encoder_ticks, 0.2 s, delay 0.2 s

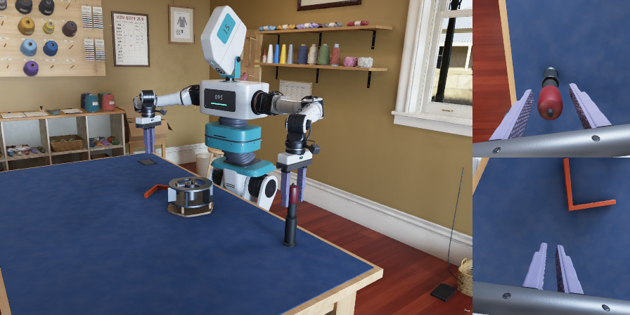R joints 70 54 -64 120 -95 104 -37, 390 -230 168, 0 1 -100, 98 18 0, 17. L joints 101 68 -107 53 97 -87 67, 464 623 162, 0 0 -100, 99 -12 0, 66. Torso joints 349. Base. Camera 1505 1232 622, -75 -61 -26, -64 77 3
2849,2662,1319,3413,968,3230,1623,17,3195,2822,836,2649,3152,1055,2809,66,349,0,0,2048

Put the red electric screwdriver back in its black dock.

2849,2663,1319,3413,968,3230,1623,17,3265,2815,820,2640,3144,999,2807,66,349,0,0,2048
